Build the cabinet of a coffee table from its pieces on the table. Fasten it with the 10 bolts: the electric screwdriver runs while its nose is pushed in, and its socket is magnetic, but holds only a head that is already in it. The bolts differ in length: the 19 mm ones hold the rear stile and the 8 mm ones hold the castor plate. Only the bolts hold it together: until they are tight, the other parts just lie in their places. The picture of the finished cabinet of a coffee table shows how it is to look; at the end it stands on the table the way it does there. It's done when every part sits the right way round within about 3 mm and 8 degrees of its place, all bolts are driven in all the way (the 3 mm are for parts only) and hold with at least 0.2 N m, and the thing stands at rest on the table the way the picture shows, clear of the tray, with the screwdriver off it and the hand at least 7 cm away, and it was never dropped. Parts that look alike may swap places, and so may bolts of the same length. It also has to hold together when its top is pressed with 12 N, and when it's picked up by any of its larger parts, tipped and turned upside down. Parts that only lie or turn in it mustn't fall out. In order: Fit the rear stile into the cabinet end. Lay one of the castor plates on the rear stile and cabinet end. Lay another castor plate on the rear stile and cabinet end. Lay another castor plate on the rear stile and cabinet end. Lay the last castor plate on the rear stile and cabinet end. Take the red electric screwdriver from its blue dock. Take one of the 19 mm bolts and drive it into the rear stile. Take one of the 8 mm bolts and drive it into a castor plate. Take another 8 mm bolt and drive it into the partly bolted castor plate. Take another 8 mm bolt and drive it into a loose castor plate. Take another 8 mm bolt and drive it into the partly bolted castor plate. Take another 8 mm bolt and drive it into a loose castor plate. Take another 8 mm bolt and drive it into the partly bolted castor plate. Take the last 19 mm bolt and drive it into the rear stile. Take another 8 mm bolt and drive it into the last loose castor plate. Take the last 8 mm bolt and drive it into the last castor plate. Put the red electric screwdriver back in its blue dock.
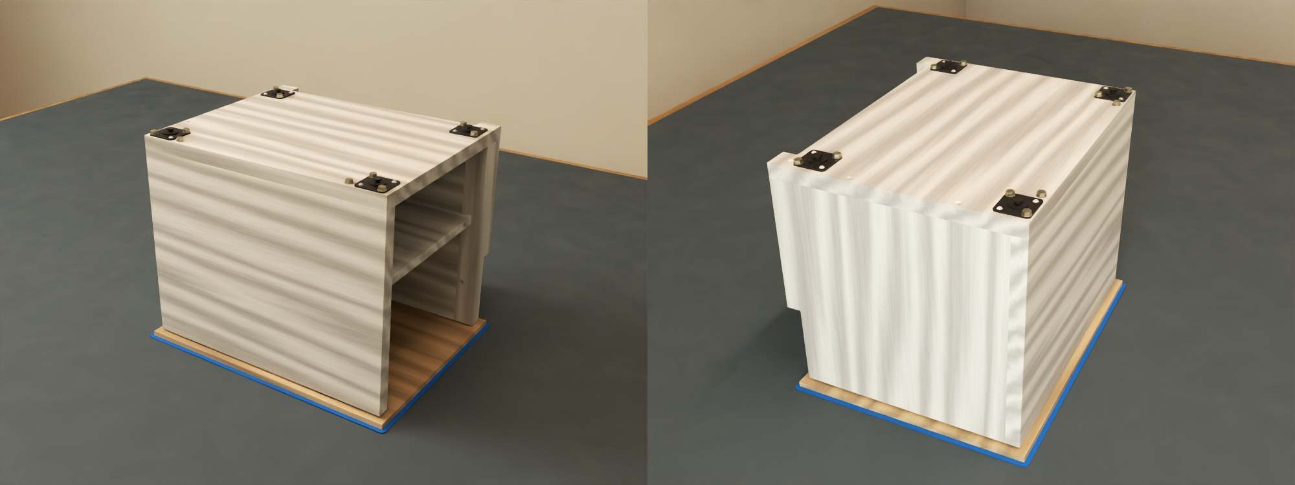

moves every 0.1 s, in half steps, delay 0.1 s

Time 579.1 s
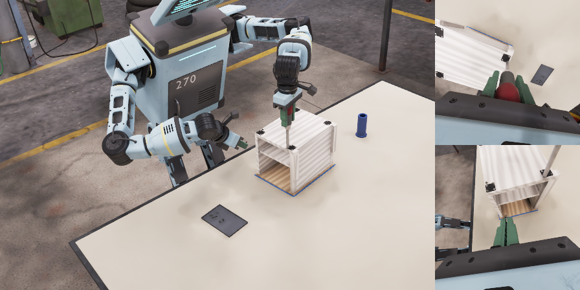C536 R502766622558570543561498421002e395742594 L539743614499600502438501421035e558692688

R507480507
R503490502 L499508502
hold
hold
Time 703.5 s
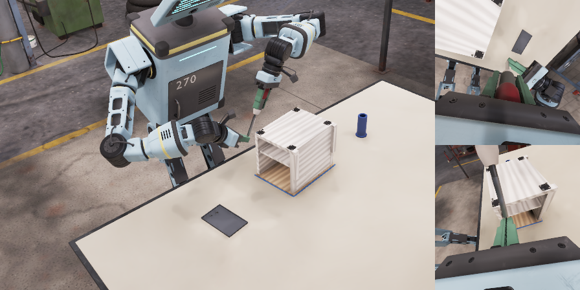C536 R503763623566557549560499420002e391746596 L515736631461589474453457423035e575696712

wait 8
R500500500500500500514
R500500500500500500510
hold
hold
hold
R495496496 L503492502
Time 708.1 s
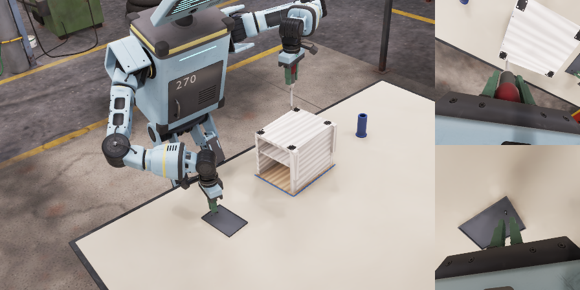C536 R468815587500600501458500591011e392747596 L549736676499600502438501422035e580691745

R499508502
hold
hold
hold
hold
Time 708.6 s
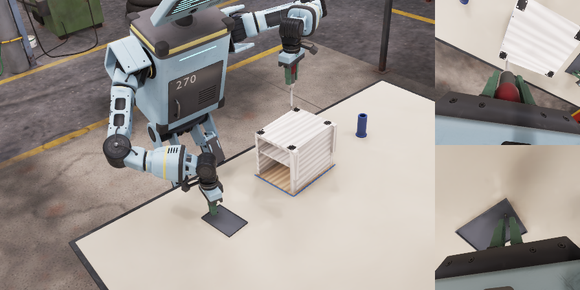C536 R467817587500600501458500591011e392748597 L549736676499600502438501422035e580691745

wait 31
R498504499500502500500e502494497 L500502500
R497508498500506500500 L500506500
R496506495500506500500 L500508500
R497506498500504500500 L502506501
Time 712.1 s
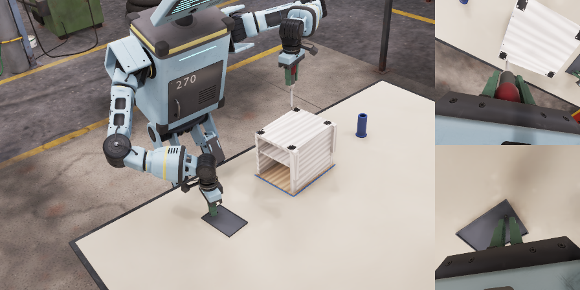C536 R467818586500600501460500592011e392747596 L549738675499600502438501422035e580692745

R498506499 L500504503
R500506500500502500500 L499504502
R502504501 L500504500
R502504501 L500504500
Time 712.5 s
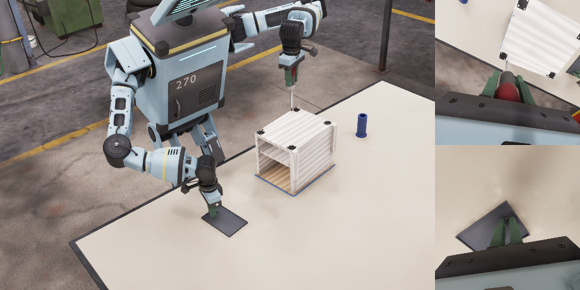C536 R467820586500600501462500592011e392748597 L550739676499600502438501422035e581692746

R503502500
R504502501
R504502501
R502502501
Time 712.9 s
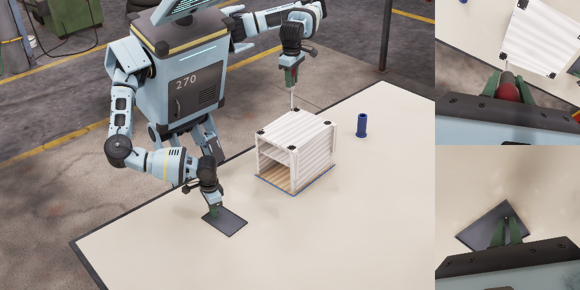C536 R468820586500600501462500592011e392748597 L550739676499600502438501422035e581692746

hold
hold
hold
hold
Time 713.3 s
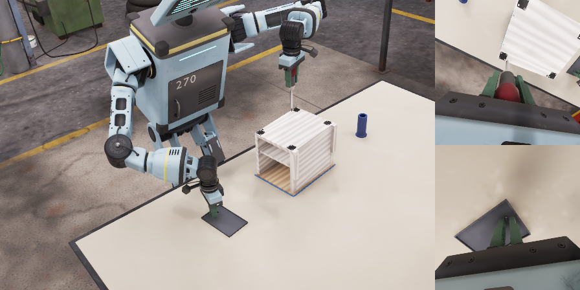C536 R468820586500600501462500592011e393748597 L550739676499600502438501422035e581692746

hold
hold
hold
hold
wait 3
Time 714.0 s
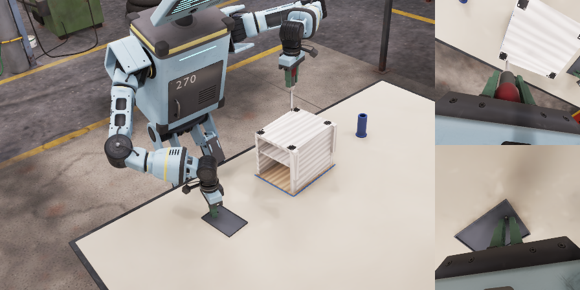C536 R468820586500600501462500592011e393748597 L550739676499600502438501422035e581692746

hold
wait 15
R500502500500500500503 L500502500
R500502500500500500503 L500506500
R500502500500500500487 L502508501
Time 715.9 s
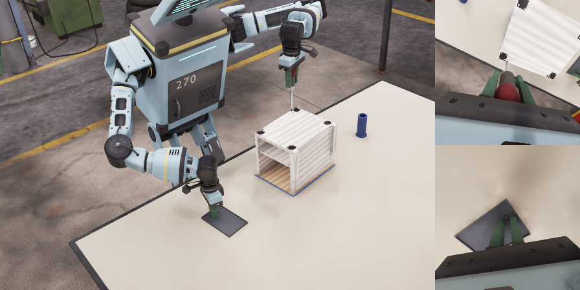C536 R468820586500600500462500592013e393748597 L550740676499600502438501422035e581693746

L502508501
R500502500 L502506501
L501506498
L500506500
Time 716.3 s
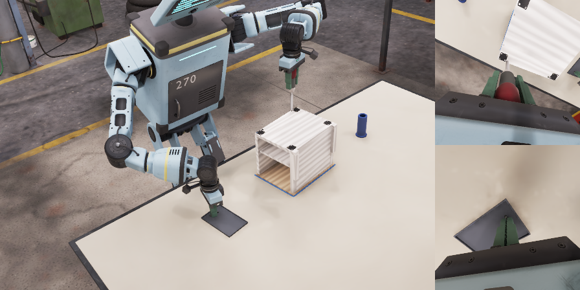C536 R468820586500600500462500592002e393748597 L550741676499600502438501422035e581693746

L500508500
R500496500 L500510500
R500486500 L500510500
R504470501501492498500 L500510500
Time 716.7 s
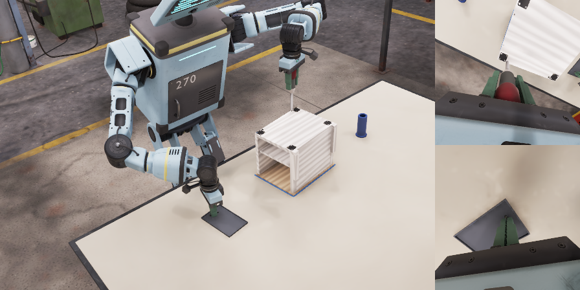C536 R468819587500600500462500592002e393748597 L550742676499600502438501422035e581694746

R508458506504476495500
R515456513506458492500
R521462518507442487500 L503508500
R525468523505436484500
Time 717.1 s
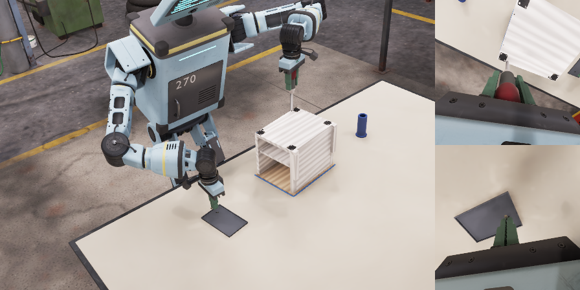C536 R470811589505600504441499581002e392745595 L550742676499600502438501422035e581694746

R527468524503434482500
R526468526503432482500 L503508502
R526468526501432481500 L502510501
R525468523498434479500
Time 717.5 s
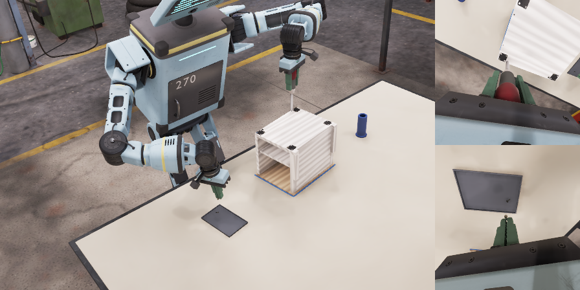C536 R476803595515598512407510535002e391742594 L550743676498600502438500422035e581694746

R525468523496436478500 L500508503
R525468523495434476500e497486493
R524468525493434475500 L500508503501500498500
R524468525492436474500
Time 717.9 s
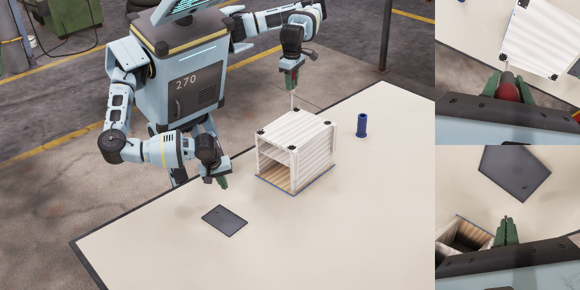C536 R481796601525595519405528485002e390739593 L550743676499600501438500422035e581694746

R524468525490436473500 L500508500
R527468524488436472500
R527468524488438472500 L500510500
R524466525487440471500
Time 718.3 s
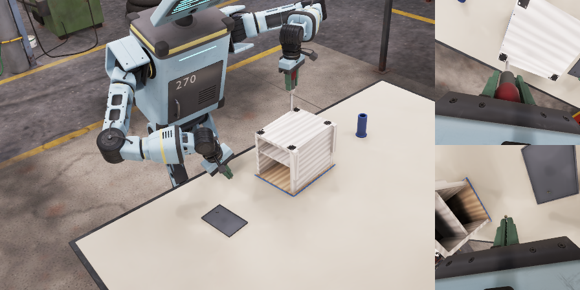C536 R486790606533591524426541446002e390739592 L550743676499600502438501422035e581694746

R524466525485440467500
R522468524483440465500 L501508498
R522470524482442467500
R525468523480444466500 L503508500
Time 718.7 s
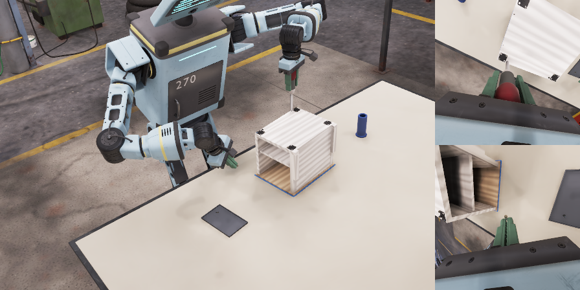C536 R491781612544584532476545414002e390739592 L550743676499600502438501422035e581694745

R527466524477444464500
R527466524477446464500 L503508500
R524466525475446462500e507498497
R525468523475450462500 L503510502
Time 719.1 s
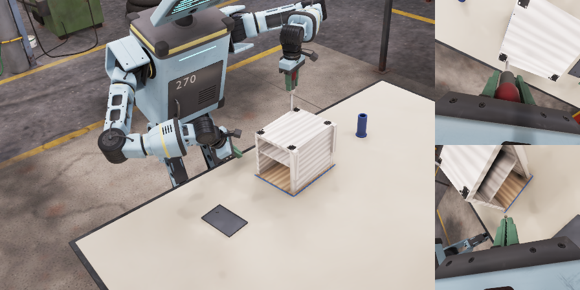C536 R496775617551578537519532407002e392739592 L550743676499600502438501422035e581694745

R524468522474452461500
R522468521477458466500 L503508502
R520468517483470475500
R518470513489482485500 L502508504
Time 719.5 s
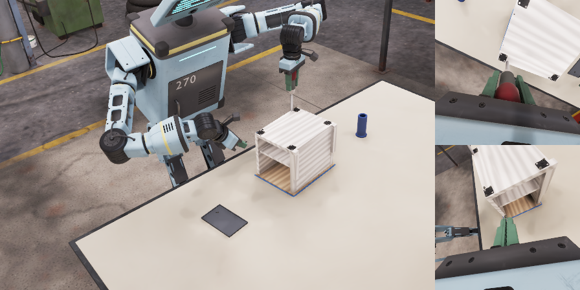C536 R501767622558570543557503418002e394739592 L550743676498600502438500422035e581695746

R515474511495492494500 L500510503
R510482507
hold
hold
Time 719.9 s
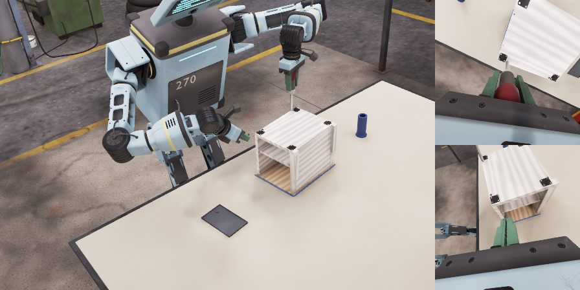C536 R503763624558569543560499420002e396738592 L550743676499600501438500422035e581695746

L500508500
hold
L500510500
L503510500
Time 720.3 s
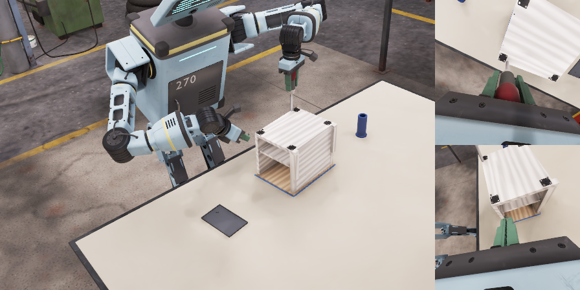C536 R503763623558569543560500420002e396738592 L550744676499600502438501422035e581695746

hold
L503508500
L503508500
hold
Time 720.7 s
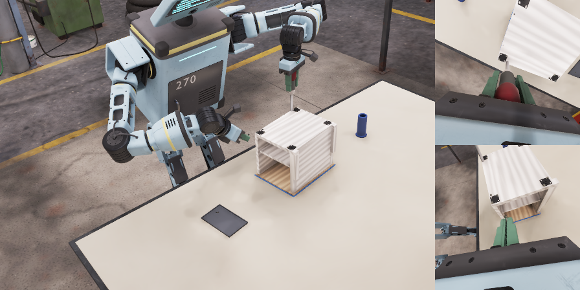C536 R503763623558569543560500420002e396738592 L550744676499600502438501422035e581695746

L503510500
hold
L504508501
hold
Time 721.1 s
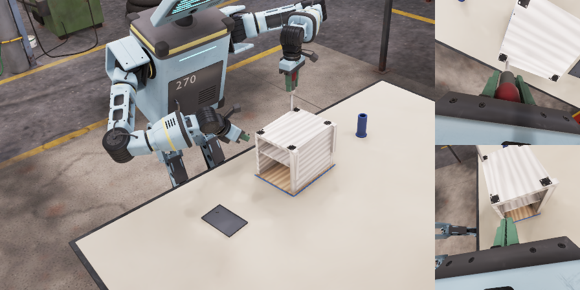C536 R503763623558569543560500420002e396738592 L550744676499600502438501422035e581695746

hold
L502510501
hold
hold
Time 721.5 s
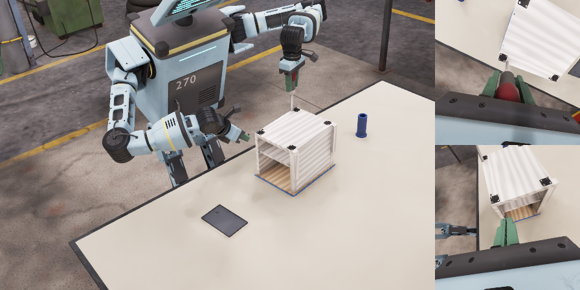C536 R503763623558569543560500420002e396738592 L550744676499600502438501422035e581695746

hold
hold
hold
hold
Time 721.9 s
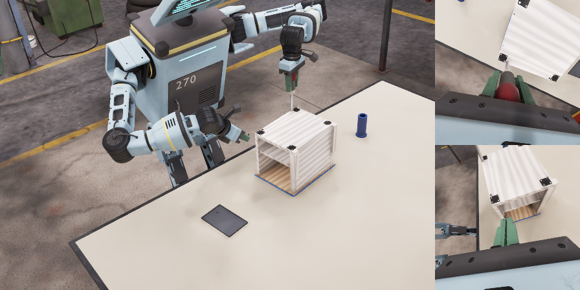C536 R503763623558569543560500420002e396738592 L550744676499600502438501422035e581695746

hold
hold
L502510501
hold
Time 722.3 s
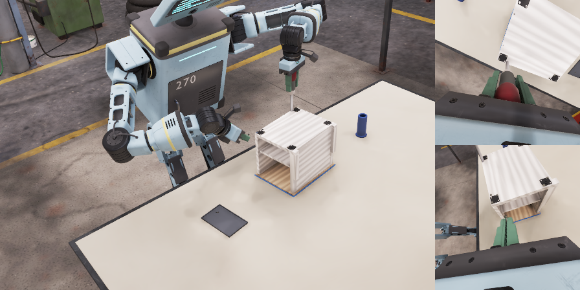C536 R503763623558569543560500420002e396738592 L550744676499600502438501422035e581695746

hold
hold
hold
hold
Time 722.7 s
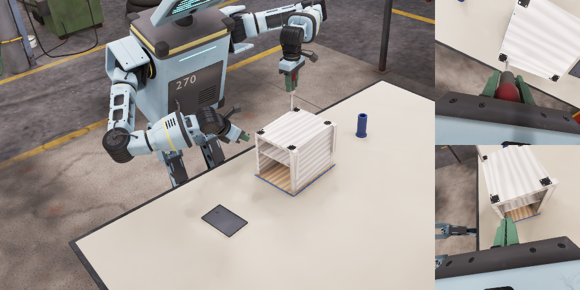C536 R503763623558569543560500420002e396738592 L550744676499600502438501421035e581695746

hold
hold
L502510501
hold
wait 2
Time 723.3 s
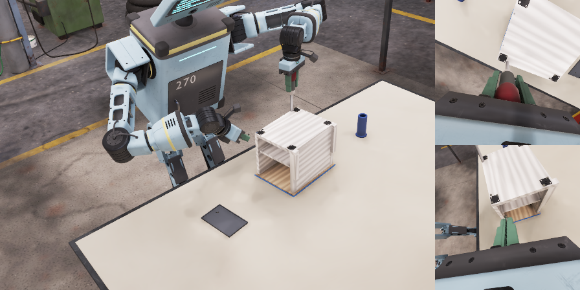C536 R503763623558569543560500420002e396738592 L550744676499600502438501422035e581695746

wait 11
L502504501
L502496501
L502486501
L500478500
L495462494500500500500
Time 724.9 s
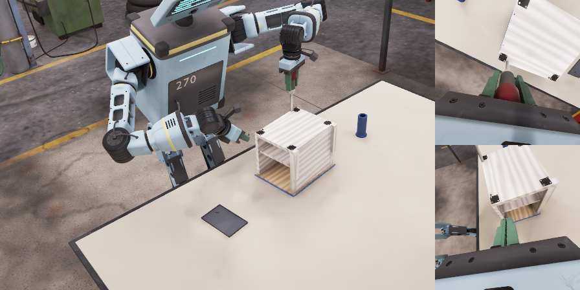C536 R503763623558569543560500420002e396738592 L550742676499600502438501422035e581694746

R499500502 L486454482498500503500
L468458462493498510500e494478474
Re497498500 L450472439487496518500
L440482427485496521500e495490449
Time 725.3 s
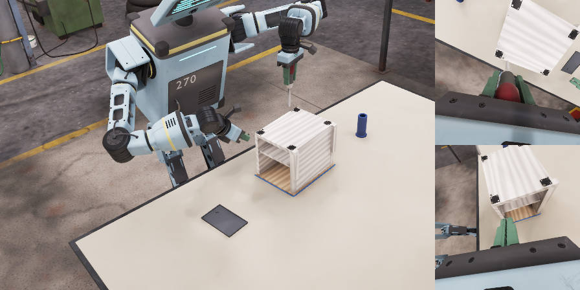C536 R503763624558569543560500420002e396738592 L546734672495600499439497421035e580691742

L436492424486496522500
L434482420484494523500
L432492423485494524500
L434492427484496523500
